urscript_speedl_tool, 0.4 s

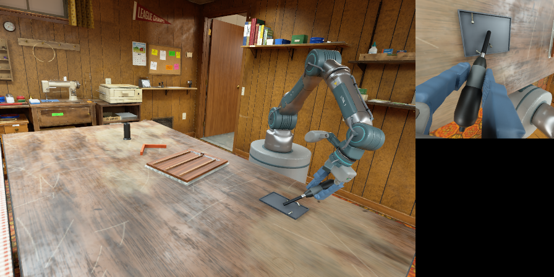R 404 381 760, -33 88 33, -30 -43 85, 30. Base. Camera 1213, 2 28 96, 100 -7 0

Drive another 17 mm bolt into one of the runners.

speedl(in_tool([-0.009, 0.002, 0.001, 0.34, -0.05, 0.33]), a=5)
rq_move(194)
set_base([0.000, 0.000, 0.000])
